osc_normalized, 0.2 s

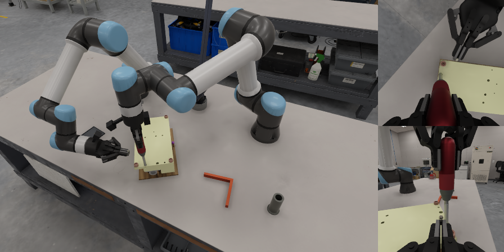R 588 -71 153, -34 93 -15, 94 34 -2, 2. L 570 18 254, 0 -1 -100, -73 -68 1, 33. Camera 1020 484 911, -63 -35 -69, -46 89 -2

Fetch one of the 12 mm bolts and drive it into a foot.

[0.000, 0.001, 0.000, 0.000, 0.000, 0.000, 1.00, 0.000, 0.001, 0.000, 0.000, 0.000, 0.000, 0.44]
